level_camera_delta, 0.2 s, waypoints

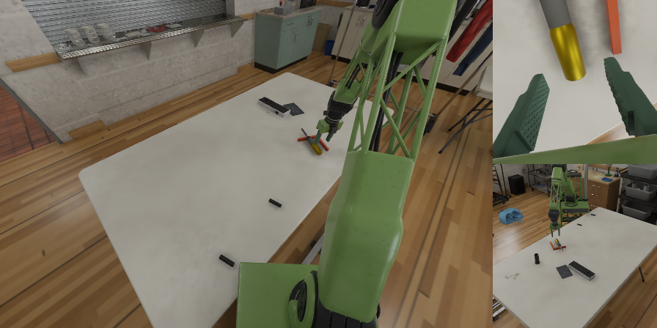R 409 665 766, -2 100 7, 96 0 28, 60. Base. Head 2 48. Camera 747, 0 74 67, 100 0 0

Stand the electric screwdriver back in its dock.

R500500500
